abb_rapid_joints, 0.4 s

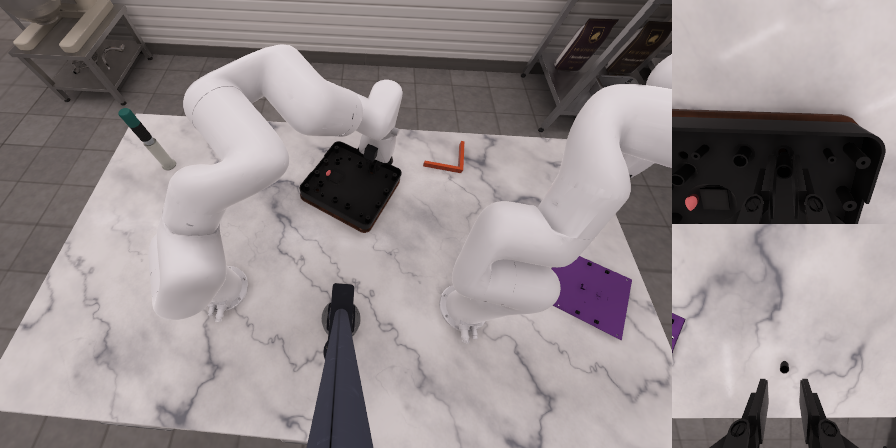R joints -8 28 -44 105 25 60 -152, 442 -711 127, 0 7 -100, 100 0 0, 32. L joints 65 35 -25 100 19 49 7, 481 -70 66, 0 0 -100, -42 -91 0, 15. Camera -98 5 787, 44 4 -90, 8 -100 0
T_ROB_R: MoveAbsJ [-8.0,28.1,-43.6,104.7,25.0,59.9,-152.4], vmax, fine, tool0;
T_ROB_R: g_MoveTo 31.9;
T_ROB_L: MoveAbsJ [65.0,34.9,-25.1,100.1,18.7,49.1,6.7], vmax, fine, tool0;
T_ROB_L: g_MoveTo 15.4;

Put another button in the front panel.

T_ROB_R: MoveAbsJ [-10.1,34.2,-41.8,105.5,29.1,51.7,-155.8], vmax, fine, tool0;
T_ROB_L: g_MoveTo 0.0;
